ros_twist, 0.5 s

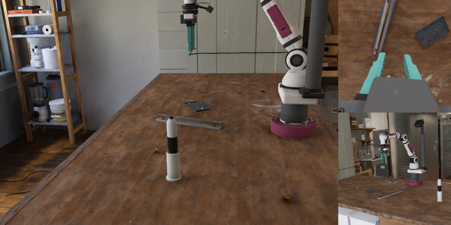R 417 -108 325, 0 0 -100, -6 -100 0, 34. Camera 206 1356 516, 20 -93 -31, -98 -20 -4

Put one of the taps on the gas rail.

twist: {linear: {x: 0.120, y: 0.151, z: -0.101}, angular: {x: -0.02, y: 0.02, z: -0.53}}
gripper: {position: 0.029}
